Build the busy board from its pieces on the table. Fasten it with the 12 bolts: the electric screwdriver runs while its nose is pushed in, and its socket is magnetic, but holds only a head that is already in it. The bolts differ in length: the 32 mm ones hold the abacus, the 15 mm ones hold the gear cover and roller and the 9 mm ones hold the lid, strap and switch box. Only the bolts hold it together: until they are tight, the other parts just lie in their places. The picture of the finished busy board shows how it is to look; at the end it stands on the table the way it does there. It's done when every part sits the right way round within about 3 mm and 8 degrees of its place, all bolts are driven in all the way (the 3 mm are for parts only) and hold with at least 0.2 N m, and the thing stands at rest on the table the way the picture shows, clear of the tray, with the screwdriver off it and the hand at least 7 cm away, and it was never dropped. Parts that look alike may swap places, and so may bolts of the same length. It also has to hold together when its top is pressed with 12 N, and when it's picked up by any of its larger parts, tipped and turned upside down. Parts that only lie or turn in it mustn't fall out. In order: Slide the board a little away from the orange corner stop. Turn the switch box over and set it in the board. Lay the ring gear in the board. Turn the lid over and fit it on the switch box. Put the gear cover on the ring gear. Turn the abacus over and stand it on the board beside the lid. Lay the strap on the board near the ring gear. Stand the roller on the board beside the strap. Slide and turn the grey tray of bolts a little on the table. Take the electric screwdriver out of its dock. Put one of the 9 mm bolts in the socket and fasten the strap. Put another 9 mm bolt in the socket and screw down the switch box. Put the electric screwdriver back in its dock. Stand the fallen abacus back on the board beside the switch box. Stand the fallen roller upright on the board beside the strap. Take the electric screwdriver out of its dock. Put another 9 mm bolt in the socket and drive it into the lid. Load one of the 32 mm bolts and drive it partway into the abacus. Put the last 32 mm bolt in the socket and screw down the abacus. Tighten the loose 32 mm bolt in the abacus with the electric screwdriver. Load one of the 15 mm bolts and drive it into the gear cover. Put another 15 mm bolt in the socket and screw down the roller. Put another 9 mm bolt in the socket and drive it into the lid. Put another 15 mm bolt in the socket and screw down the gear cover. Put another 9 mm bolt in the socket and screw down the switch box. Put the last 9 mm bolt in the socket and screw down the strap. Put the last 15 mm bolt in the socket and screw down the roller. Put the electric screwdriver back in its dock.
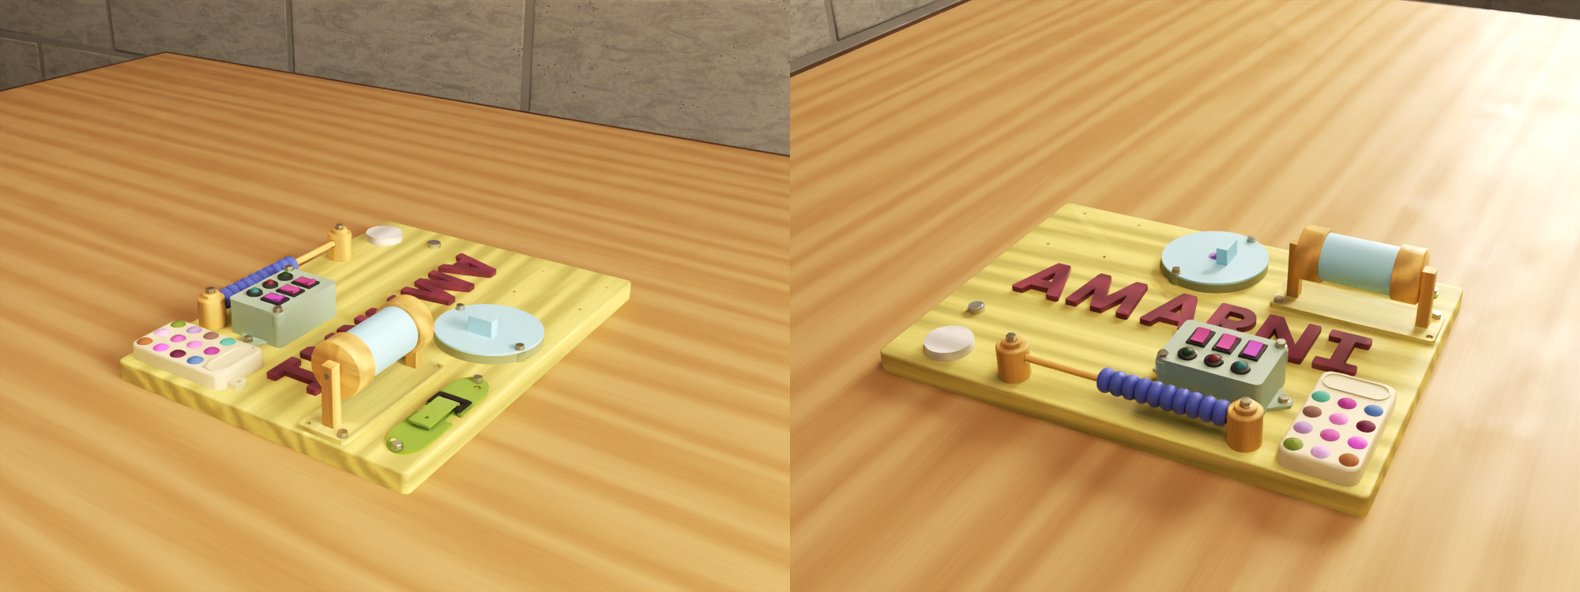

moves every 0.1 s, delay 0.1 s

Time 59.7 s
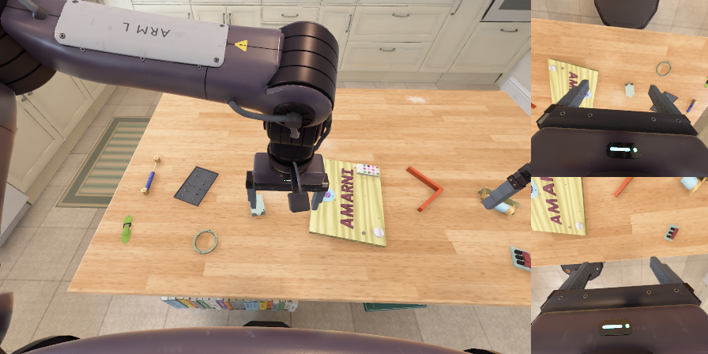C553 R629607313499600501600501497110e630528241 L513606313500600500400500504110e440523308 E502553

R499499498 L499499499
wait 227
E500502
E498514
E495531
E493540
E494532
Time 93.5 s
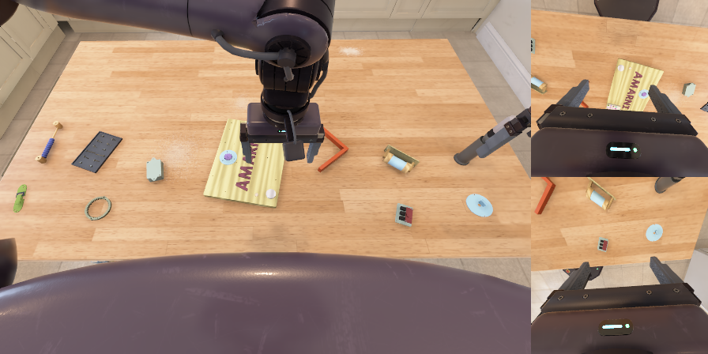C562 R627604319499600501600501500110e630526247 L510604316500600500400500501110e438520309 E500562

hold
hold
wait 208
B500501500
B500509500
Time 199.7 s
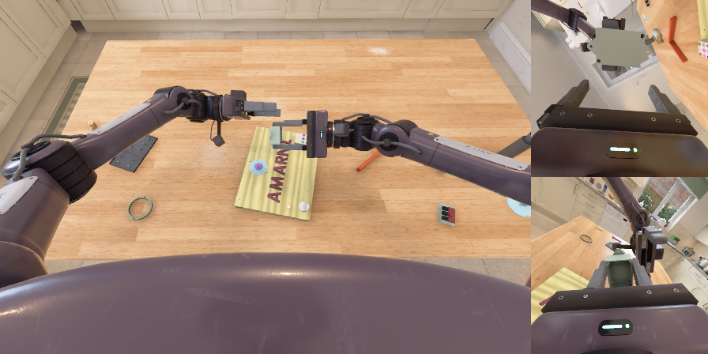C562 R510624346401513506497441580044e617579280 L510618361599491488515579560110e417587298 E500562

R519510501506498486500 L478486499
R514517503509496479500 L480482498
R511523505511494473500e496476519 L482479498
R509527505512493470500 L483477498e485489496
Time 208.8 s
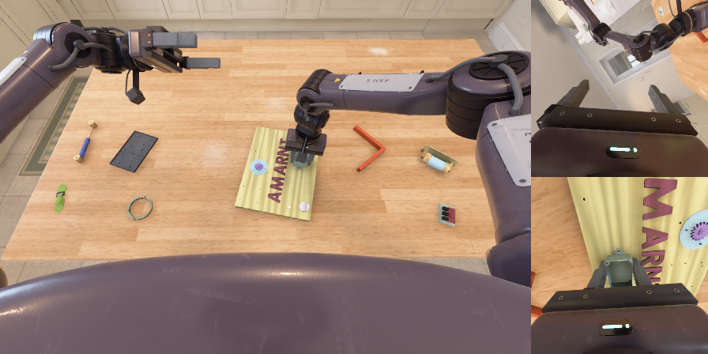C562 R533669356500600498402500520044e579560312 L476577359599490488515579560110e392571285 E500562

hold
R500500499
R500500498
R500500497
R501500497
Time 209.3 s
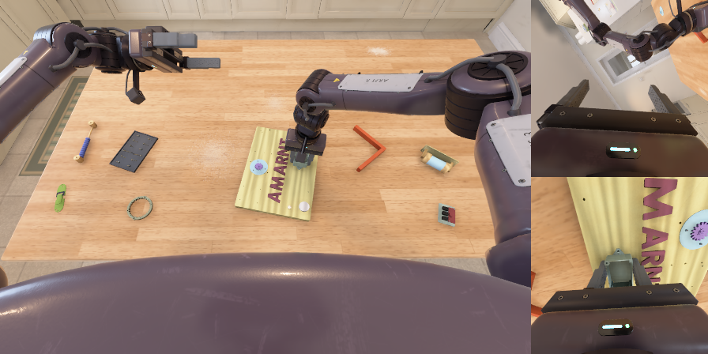C562 R533669356500600499402500520044e579560312 L476577359599490488515579560110e392571286 E500562

R502500497
hold
R502500498
hold
R501500499
hold
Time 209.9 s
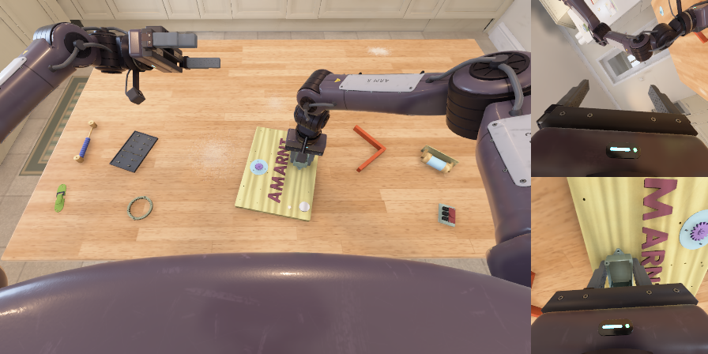C562 R533669356500600498402500520044e580560312 L476577359599490488515579560110e392571285 E500562

R501501498
hold
R501502498
hold
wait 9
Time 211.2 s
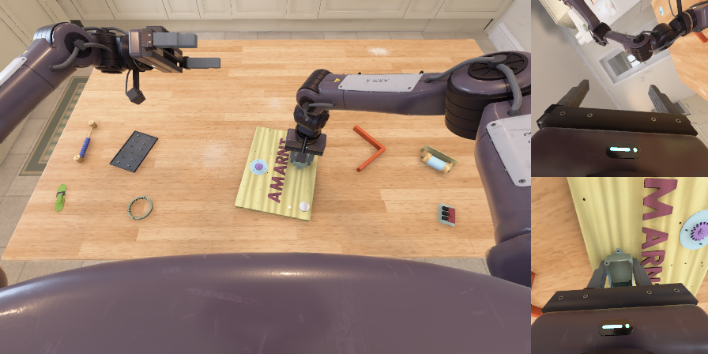C562 R533669356500600498402500520044e579560313 L476577359599490488515579560110e392571286 E500562

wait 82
R501501498
R500500499501500500514
R500500499501500500509
hold
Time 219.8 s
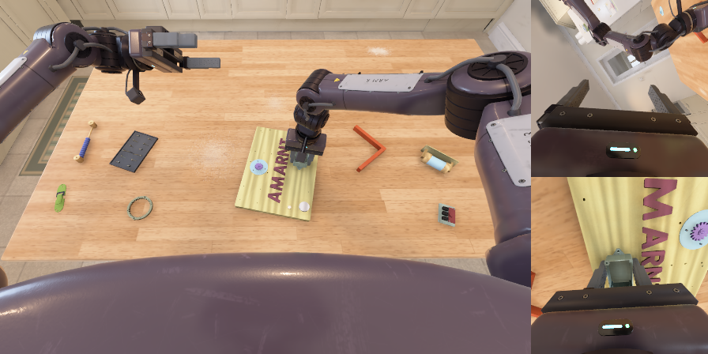C562 R533669356500600498402500520044e579560312 L476577359599490488515579560110e392571285 E500562

hold
hold
hold
R501498499
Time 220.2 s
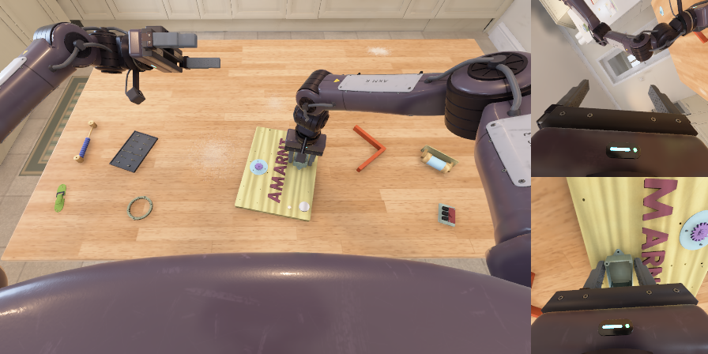C562 R533670356500600498402500520053e579560312 L476577359599490488515579560110e392571285 E500562

R501497499
R500495499
R500489499e498492502
R501483499
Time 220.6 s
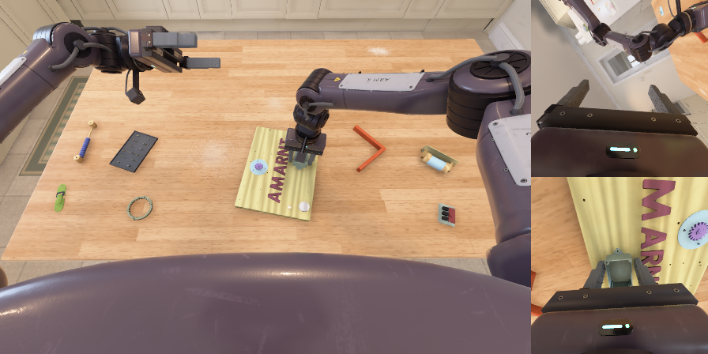C562 R532668356500600499402500520053e579559312 L476577359599490488515579560110e392571285 E500562

R501482499
R501484499
R501491499
hold
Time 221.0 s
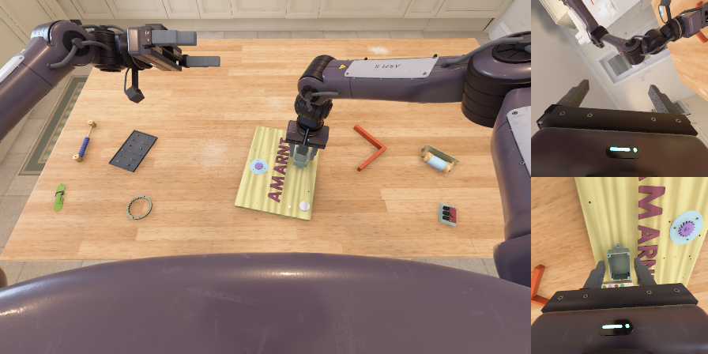C562 R532660356500600499402500520053e581554312 L476576359599490488515578560110e392571285 E500562

R501499499 L501499499
hold
hold
hold
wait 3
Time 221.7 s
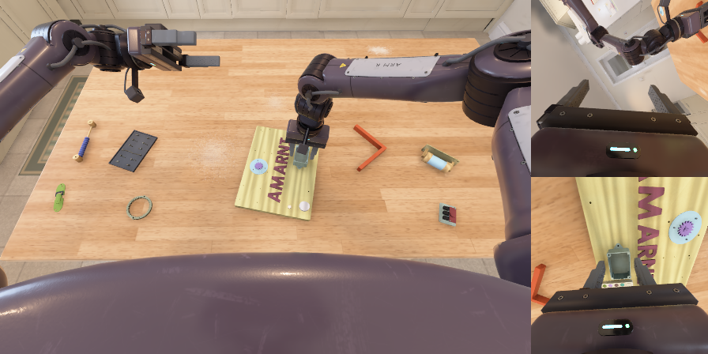C562 R533660356500600499402500520053e581553312 L476576359599490488515579560110e392571285 E500562

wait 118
L501500498500500501500
L498505496500500503500
L493512493501500507500
L486521489502500512500
L481529485502500515497
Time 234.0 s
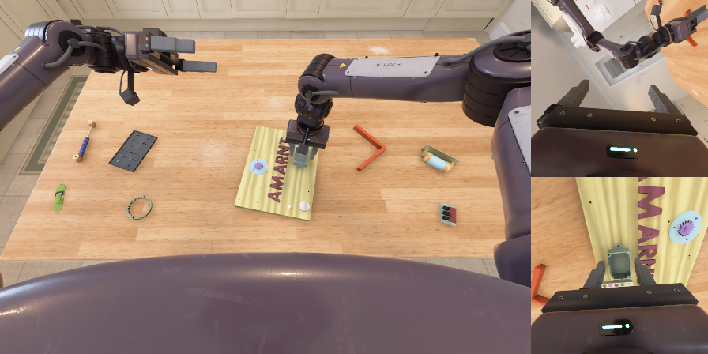C562 R532660356500600499402500520053e581553312 L474580358599498488509579561110e391569285 E500562

L477535482502500518507
L475539481503500521505
L474539481503500522500
L474539481502501522490e495479496
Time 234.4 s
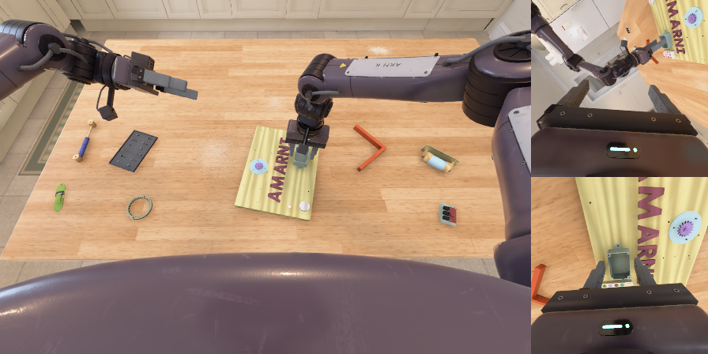C562 R533660356500600499402500520053e581553312 L463596351596526489487576564107e385560280 E500562

L473538481502501522500
L472537480503500522500
L472537480503500522500
L471537481502500522500
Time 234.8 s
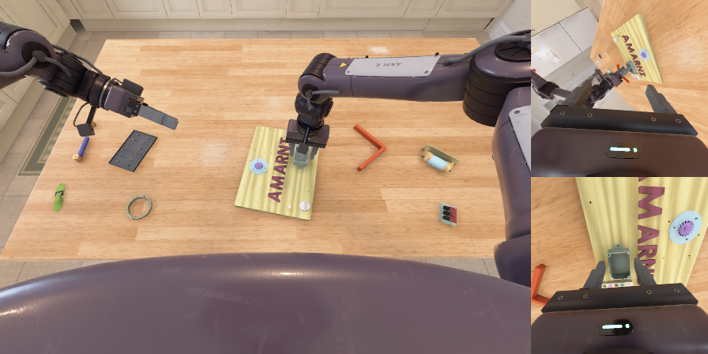C562 R533660356500600499402500520053e581553312 L450613342582556490463565566100e382553275 E500562

L471536482502500521500
L471535482503500521503
L471536481503500522500
L472536481502500522497e498498494
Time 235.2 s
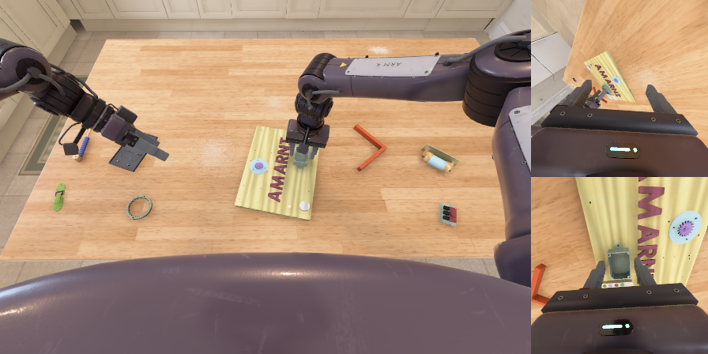C562 R533660356500600499402500520053e581553312 L437629335560579493445548568100e379552270 E500562

Re496501501 L472535481502500522500
L470533482503500522495e499501496
L470534482503500521505
L469535481503500521500
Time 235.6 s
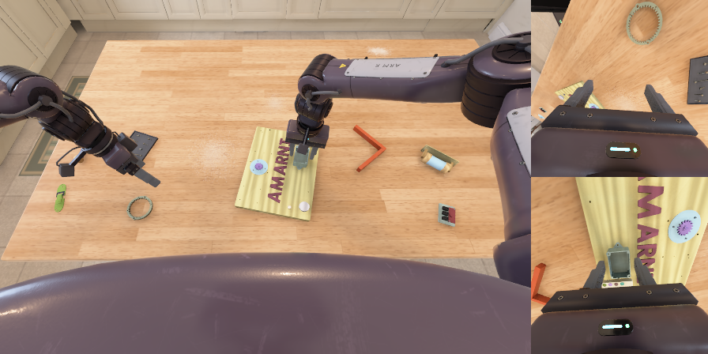C562 R533661356500600499402500520053e581554313 L423646327531595496433525570094e377552266 E500562

L472529484503500519500
L477525485502499517500
L483518489502499513500
L490510493501500508503
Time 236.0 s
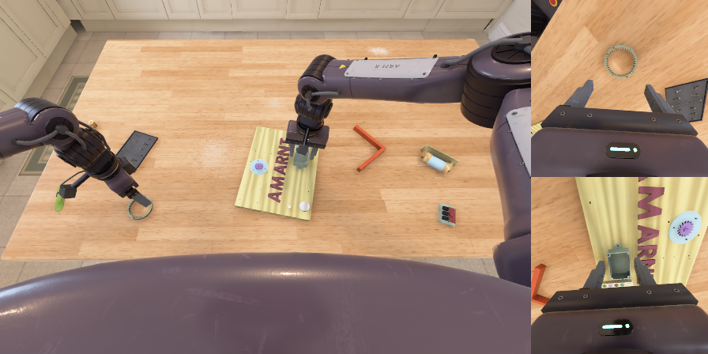C562 R533661356500600499402500520053e581554313 L412659320505600499429504570094e377554264 E500562

L495504495
L499501498
hold
L502499499500500500496
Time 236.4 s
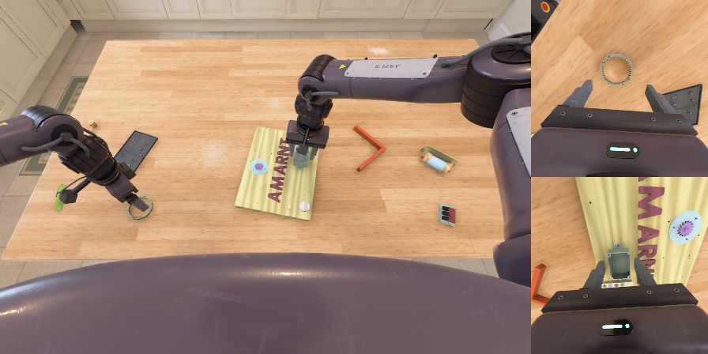C562 R533661356500600499402500520053e581554313 L410661319500600500429500570097e377555265 E500562

hold
hold
L501499499501500500506
hold
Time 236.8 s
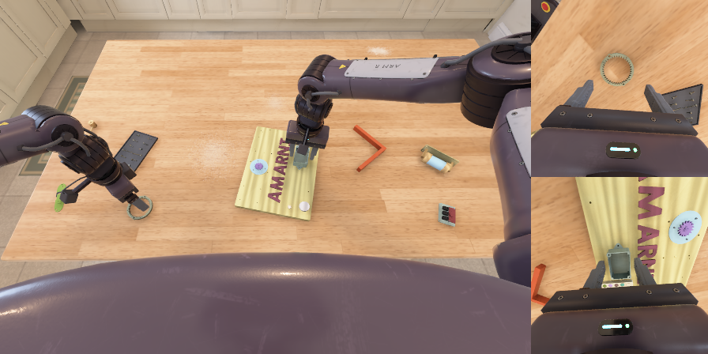C562 R533661356500600499402500520053e581554313 L410661319500600500428500570093e377555265 E500562

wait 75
L500499499
L500502497
L499507495
L498512492
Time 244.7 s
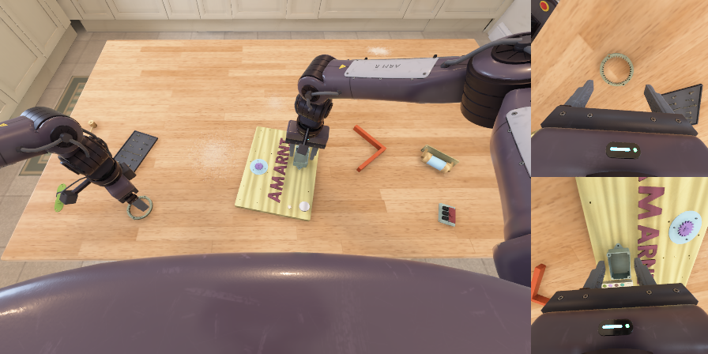C562 R533661356500600499402500520053e581554313 L410662319500600500428500570093e377555264 E500562

L497516491499499501500
L498516492
L499514495
L500512497
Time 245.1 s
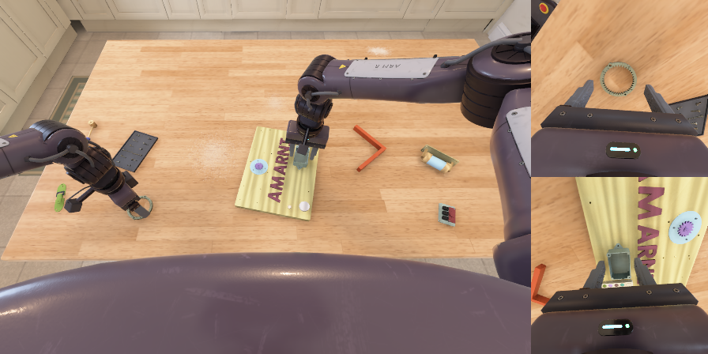C562 R533661356500600499402500520053e581554313 L408668316500600499428500569093e377557264 E500562

L501510498
L501507499
L501504499
hold
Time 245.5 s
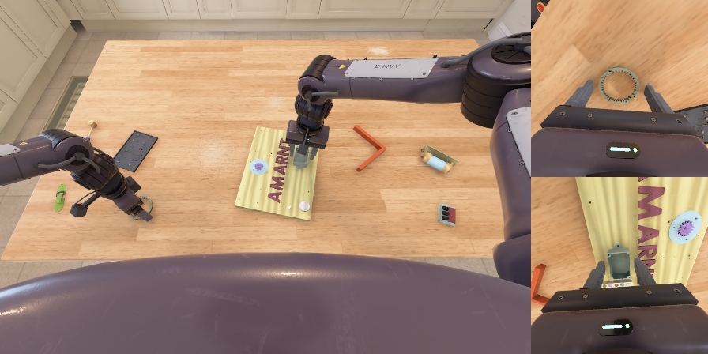C562 R533661356500600499402500520053e581554313 L408673315500600499428500569093e378558266 E500562

hold
L501499499501500500460
L501499499501500500460
L501499499500500500460
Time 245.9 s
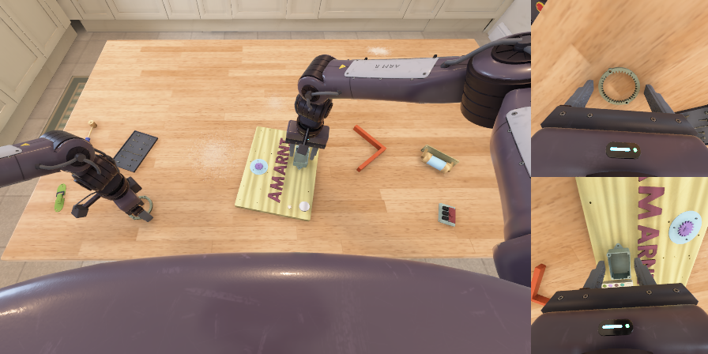C562 R533661356500600499402500520053e581554313 L408674315500600500428500569093e378559266 E500562

L501499499500500500460
L501499500500500500460
L501500499500500500490
L501499499500500500490
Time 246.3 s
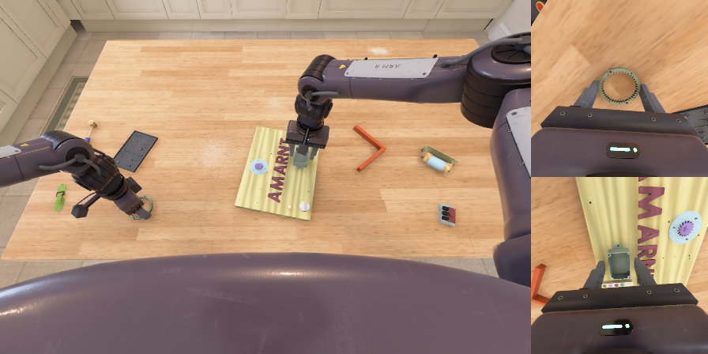C562 R533661356500600499402500520053e581554313 L408674315500600500428500569073e378559266 E500562

L501499499500500500490
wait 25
R500495499 L501498499
R500490499 L501495500
R501485499 L500489500
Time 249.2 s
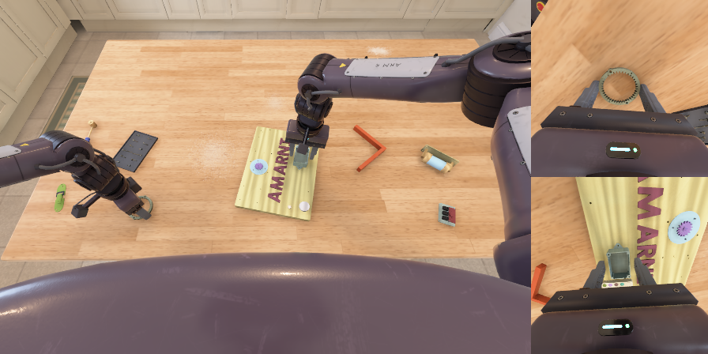C562 R532660356500600499402500520053e581554313 L408673315500600500428500569073e378559266 E500562

R502482499 L500484499
R501480499 L500481498
R501481499 L501480499
R501485499 L501483500
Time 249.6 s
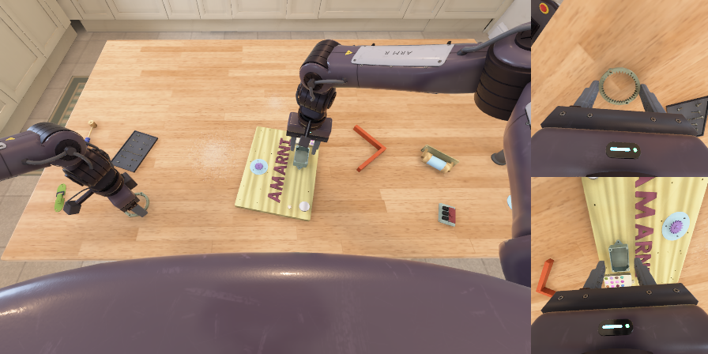C562 R532652356500600499402500520053e583550312 L408666315500600500428500569073e377557263 E500562

R501491498 L501489500
L501494499
hold
R501499499
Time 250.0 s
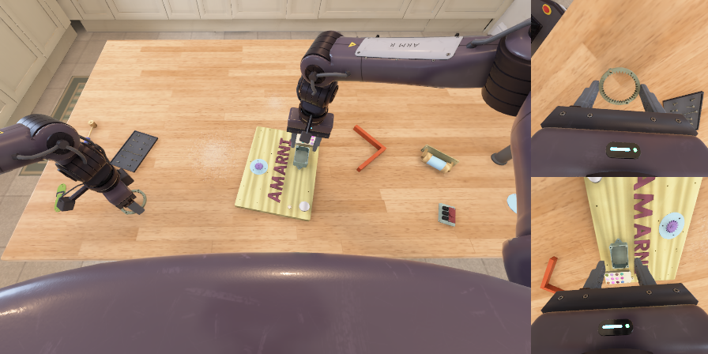C562 R533649356500600499402500520053e584548312 L408662316500600500428500569073e376556261 E500562

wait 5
B500499500
B500490500
B500476500
B500461501
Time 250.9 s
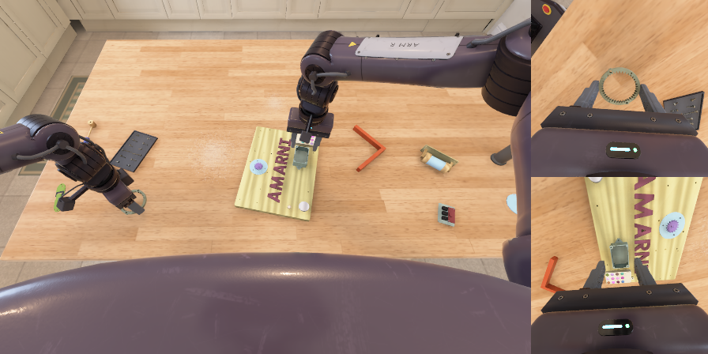C562 R533648356500600499402501520053e586548312 L409663316501600500428501569073e378556261 E500562

B500451500
B501445500
B501447500
B500455501
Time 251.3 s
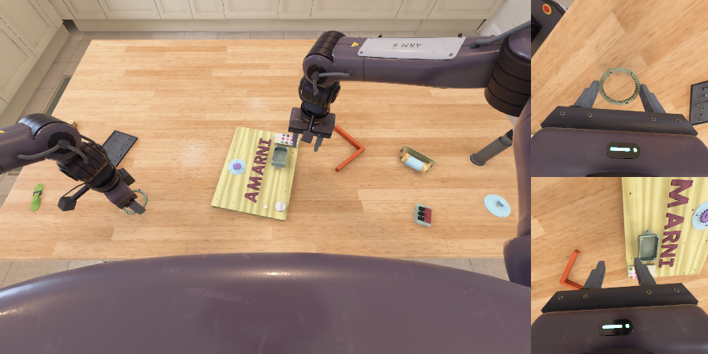C562 R533649356500600499402500521053e585548312 L409662316500600500428500569073e376556262 E500562

B500467501
B500482500
hold
hold
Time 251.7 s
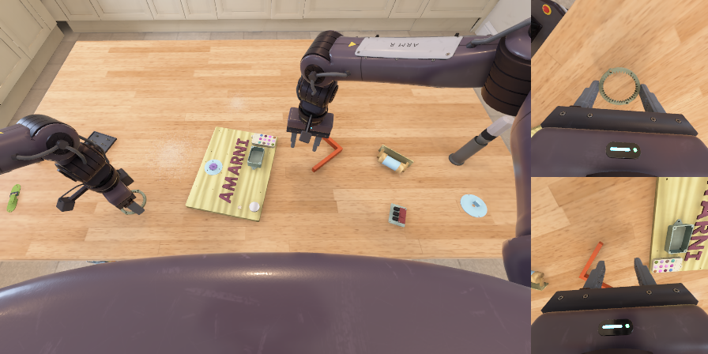C562 R531649356499600499402500520053e582548312 L407662315500600500428500569073e374556261 E500562

hold
hold
hold
hold
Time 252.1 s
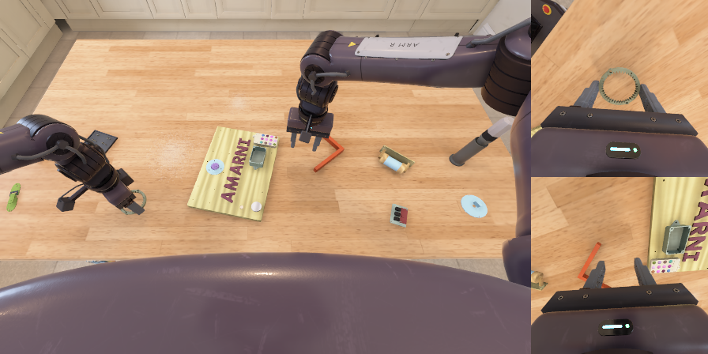C562 R533648356500600499402500520053e585548312 L409663315500600500428501569073e377556261 E500562

hold
hold
hold
hold
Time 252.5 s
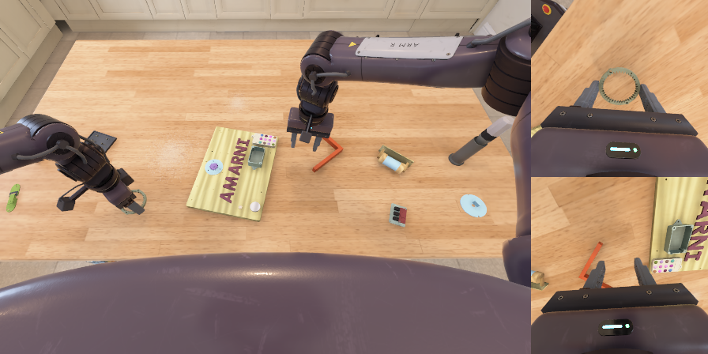C562 R532649356500600499402500520053e584548312 L408662316500600500428500569073e376556261 E500562

hold
hold
hold
hold
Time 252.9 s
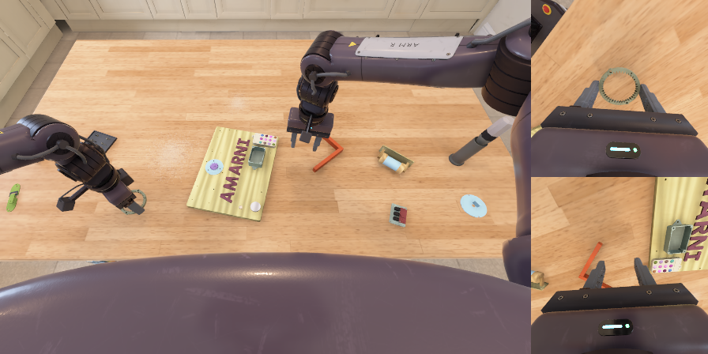C562 R533649356500600499402500520053e584548312 L408662316500600500428500569073e376556261 E500562

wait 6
L503499500500502500500
L506498503500506500500
L512498507500512500500
L519498511500519500500
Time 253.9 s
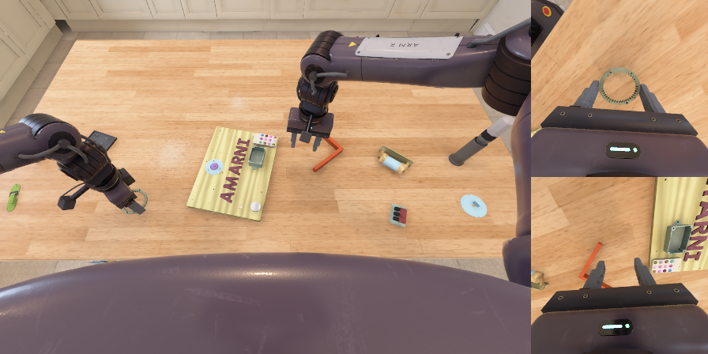C562 R533649356500600499402500520053e584548312 L409662316500600500431500572073e377556262 E500562

L525498515500526500500
L530497517501531500500
L532497518501533500500
L533497519501534500500e519500534
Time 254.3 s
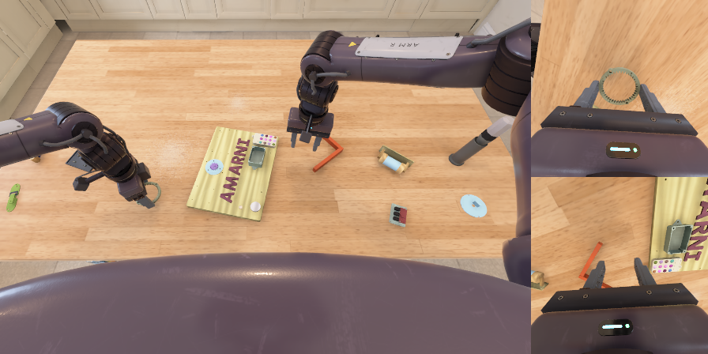C562 R533649356500600499402500520053e584548312 L419662323501600500462501593073e380557272 E500562

L533497519500534500500
L534497518500534500500
L534498518501534500500
L532498519501534500500
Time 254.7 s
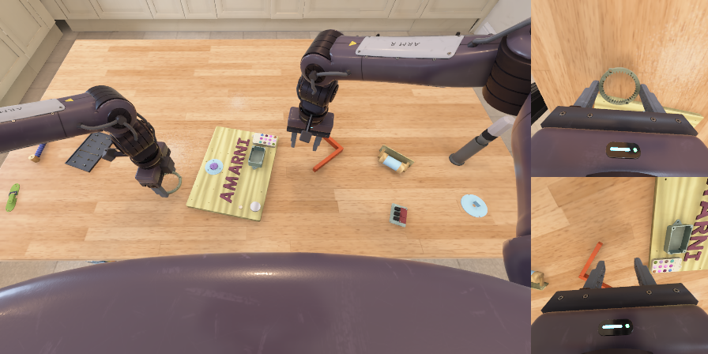C562 R532648356500600499402500520053e584547312 L433661332501600499514501599073e388557285 E500562

L531498520501534500500
L533498520501534500500e530496528
L533498518500533500500
L532498518500532500500
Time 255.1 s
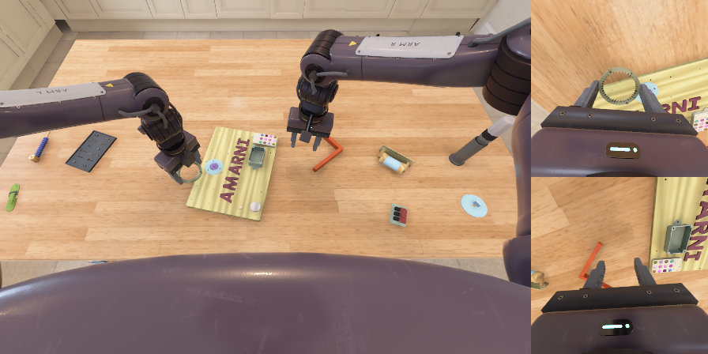C562 R532648356500600499402500520053e584547312 L447661341500600500561500579073e399556297 E500562

L528501517501530500500
L521505513501523500500
L514508507501515500500
L507511503501508500500
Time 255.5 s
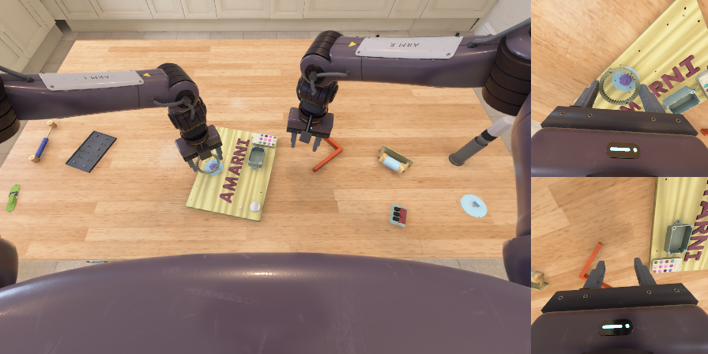C562 R532649356500600499402500520053e584547311 L459662349500600500589500546073e411556305 E500562

L502511501500503500500
L500509500500501500500
L500506500
hold
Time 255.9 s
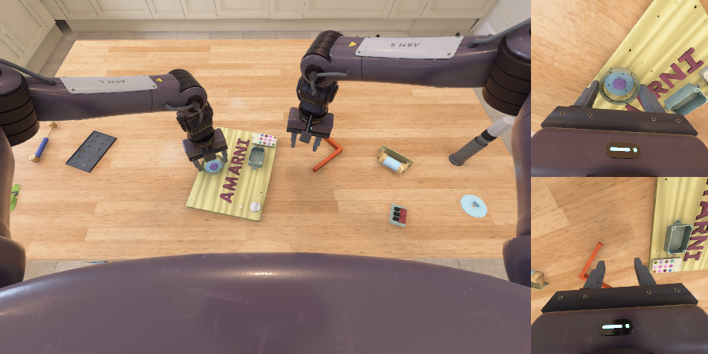C562 R532649356500600499402500520053e584547311 L461666350500600500592500539073e414558307 E500562

hold
hold
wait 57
L500500498
L500502498
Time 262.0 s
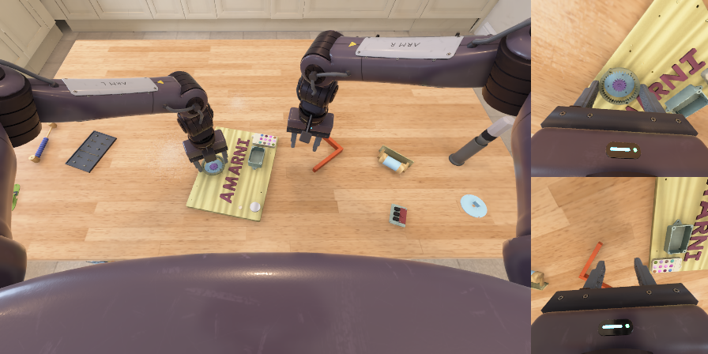C562 R532649356500600499402500520053e584547311 L461667350500600500592500539073e415559307 E500562

L499504498
L499503499
L500502499
L500502499
